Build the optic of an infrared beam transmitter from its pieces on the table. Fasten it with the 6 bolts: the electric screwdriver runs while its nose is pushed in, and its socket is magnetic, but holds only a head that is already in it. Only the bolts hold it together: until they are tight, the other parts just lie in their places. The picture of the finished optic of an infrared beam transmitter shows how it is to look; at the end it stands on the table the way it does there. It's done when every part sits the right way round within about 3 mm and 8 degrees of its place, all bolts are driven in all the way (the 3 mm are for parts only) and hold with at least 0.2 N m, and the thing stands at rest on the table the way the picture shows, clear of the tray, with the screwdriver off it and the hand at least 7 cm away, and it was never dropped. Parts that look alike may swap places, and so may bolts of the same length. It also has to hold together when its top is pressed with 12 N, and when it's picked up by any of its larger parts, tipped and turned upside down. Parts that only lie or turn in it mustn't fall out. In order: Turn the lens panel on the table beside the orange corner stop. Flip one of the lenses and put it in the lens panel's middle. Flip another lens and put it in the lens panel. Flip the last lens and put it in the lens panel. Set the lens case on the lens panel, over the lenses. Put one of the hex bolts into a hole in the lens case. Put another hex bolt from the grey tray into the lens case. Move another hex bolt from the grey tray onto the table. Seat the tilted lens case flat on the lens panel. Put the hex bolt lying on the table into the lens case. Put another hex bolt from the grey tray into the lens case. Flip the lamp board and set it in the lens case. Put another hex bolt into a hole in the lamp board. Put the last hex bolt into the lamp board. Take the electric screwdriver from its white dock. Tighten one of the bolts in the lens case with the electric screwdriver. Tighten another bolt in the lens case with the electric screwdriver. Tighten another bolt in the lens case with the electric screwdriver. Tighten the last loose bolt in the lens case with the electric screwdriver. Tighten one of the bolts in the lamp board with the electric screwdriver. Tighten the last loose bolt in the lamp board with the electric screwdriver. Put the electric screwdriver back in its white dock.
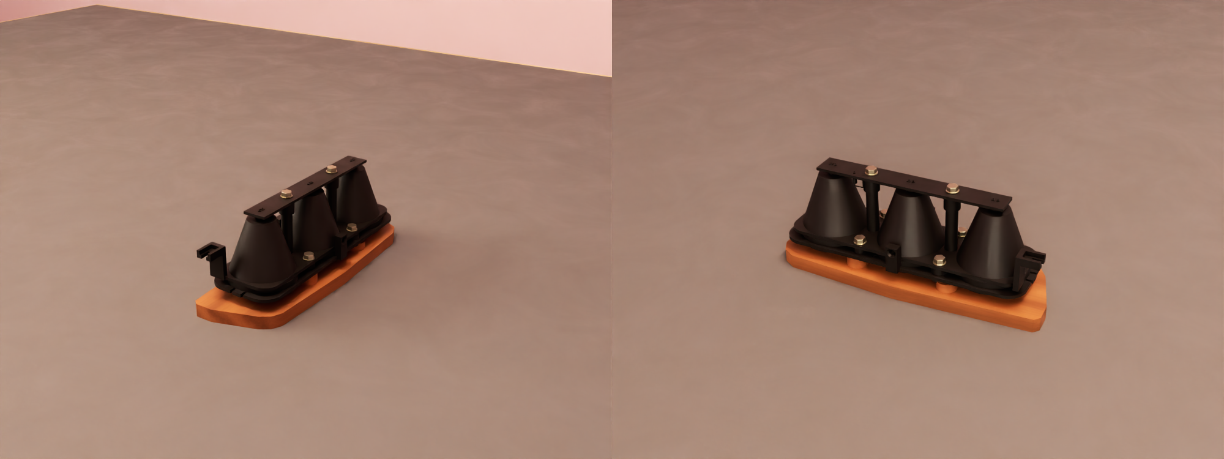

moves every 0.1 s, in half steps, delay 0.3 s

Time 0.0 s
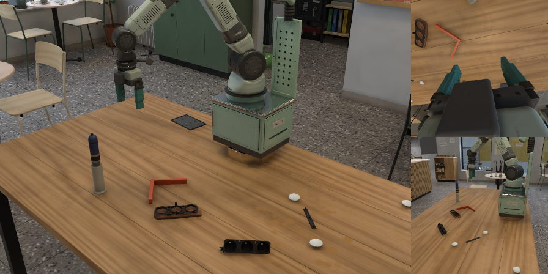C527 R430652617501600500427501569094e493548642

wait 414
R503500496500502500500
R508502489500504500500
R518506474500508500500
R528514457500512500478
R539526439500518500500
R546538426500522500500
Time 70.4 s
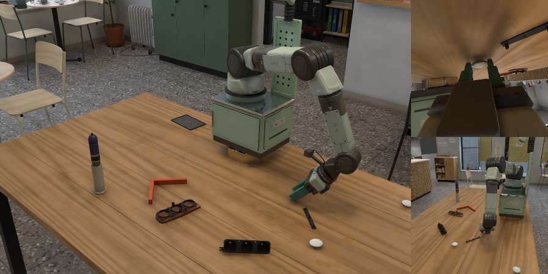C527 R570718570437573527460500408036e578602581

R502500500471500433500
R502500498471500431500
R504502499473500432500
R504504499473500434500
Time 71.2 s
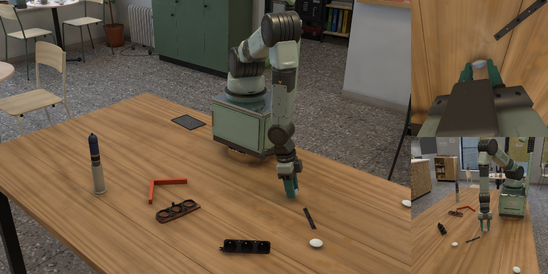C527 R570718570522597491461500408036e552580582

R500502498494500487500
hold
hold
hold
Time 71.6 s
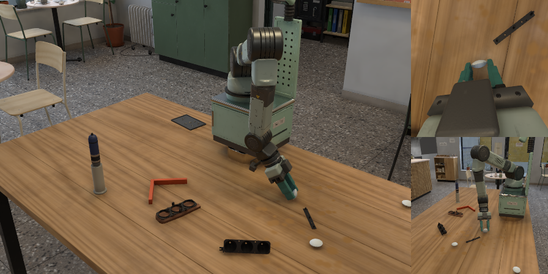C527 R571719569553582477461500408036e540589575

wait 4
R500502500
hold
R500502500
R500502500
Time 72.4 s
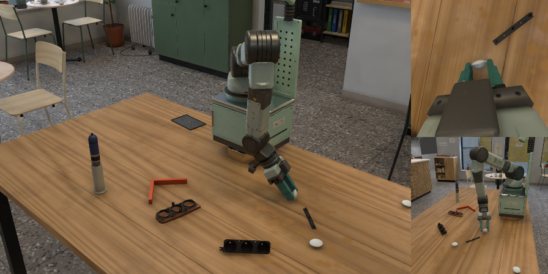C527 R571719569555580476461500408036e539591575

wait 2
R498502502
R496502503
R489504505503502504500
R487504506505500511496
R485504506509500519508
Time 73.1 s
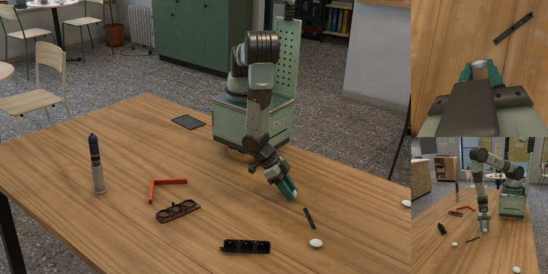C527 R570719569555580476461500408036e539591575

R487504506512500528500
R489504505514500532500
R489506505514500534500
R491506505514500532500
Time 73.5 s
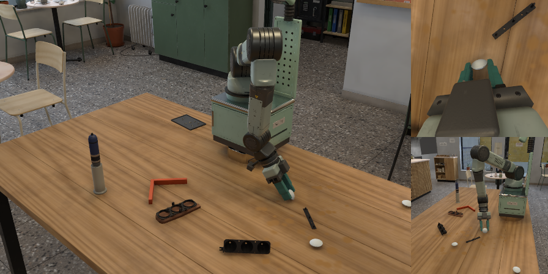C527 R568720570548586480460501408036e541589576

R494504503514500532500
R494502503514500532500
R494502503514500532500
R496504503511500526500
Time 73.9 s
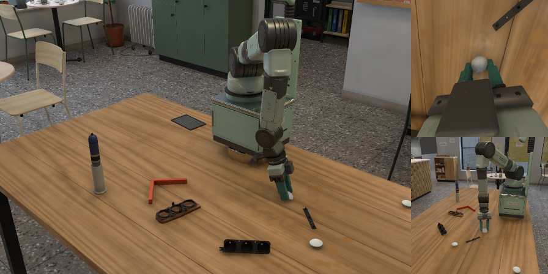C527 R566721571527596489460500408036e551583580

R498504502508500517500
hold
R500502500
hold
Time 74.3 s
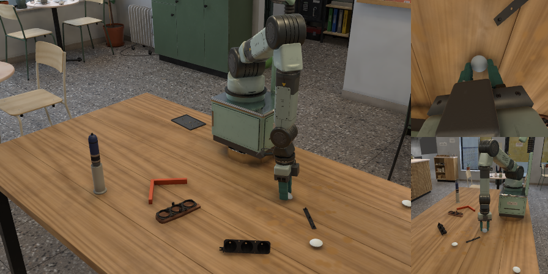C527 R564721572507600497460500408036e557581582

hold
hold
hold
hold
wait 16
